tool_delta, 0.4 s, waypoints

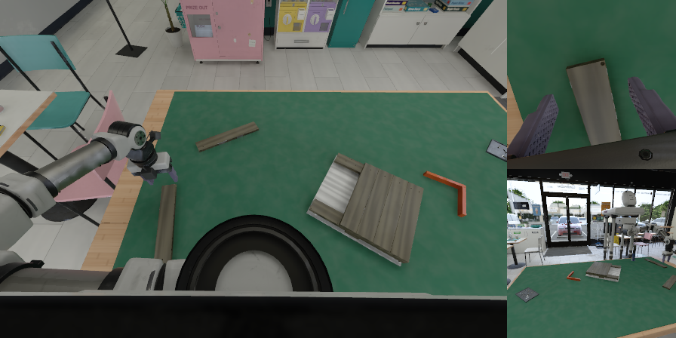R -313 592 332, 0 100 0, 99 0 14, 72. Base. Camera 670, 0 85 53, 100 0 0

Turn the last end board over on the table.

R500496529500500499500 B500500500
